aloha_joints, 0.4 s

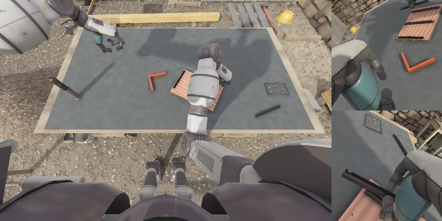R joints 30 -10 9 101 -55 -115 81, 579 -333 75, 0 -3 -100, -36 -93 3, 1, tips 24 43 133, 27 73 135, 9 55 79. L joints 84 62 -76 97 -76 57 137, 679 281 245, 0 0 -100, -35 94 0, 10, tips 24 -36 134, 26 -80 135, 8 -54 93. Torso joints 533. Base. Head 0 68. Camera 130 0 724, 38 0 -93, 0 -100 0
[1.464, 1.078, -1.333, 1.693, -1.327, 1.002, 2.389, 0.09, 0.024, -0.036, 0.134, 0.026, -0.080, 0.135, 0.008, -0.054, 0.093, 0.524, -0.167, 0.150, 1.771, -0.963, -2.003, 1.421, 0.01, 0.024, 0.043, 0.133, 0.027, 0.073, 0.135, 0.009, 0.055, 0.079, 0.533, 0.000, 0.000, 0.000, 0.002, 1.185]

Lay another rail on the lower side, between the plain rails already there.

[1.462, 1.076, -1.334, 1.692, -1.328, 1.000, 2.389, 0.09, 0.024, -0.036, 0.134, 0.026, -0.080, 0.135, 0.008, -0.055, 0.093, 0.518, -0.345, 0.203, 1.727, -1.128, -2.009, 1.565, 0.00, 0.025, 0.047, 0.131, 0.028, 0.069, 0.133, 0.009, 0.055, 0.079, 0.534, 0.000, 0.000, 0.000, 0.002, 1.185]
